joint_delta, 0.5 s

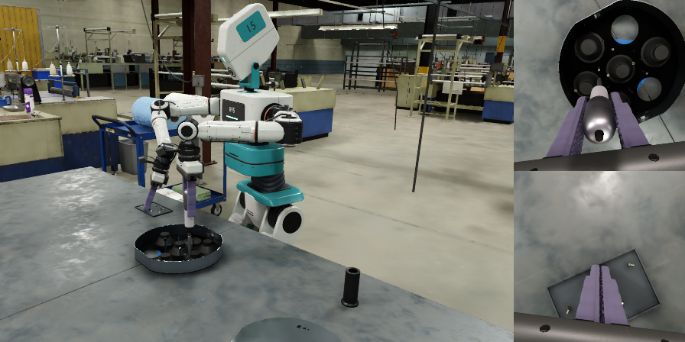R joints 87 26 -115 103 -121 69 -75, 486 -122 778, 33 -10 -94, -28 -96 0, 2. L joints 95 62 -94 92 -87 90 25, 485 370 934, 1 0 -100, -10 -100 0, 36. Torso joints 353. Base. Camera 932 1531 1409, -49 -83 -27, -86 50 3

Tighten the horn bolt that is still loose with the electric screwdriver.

R498499499498499498500502 L494499501493501493495465 B500500500
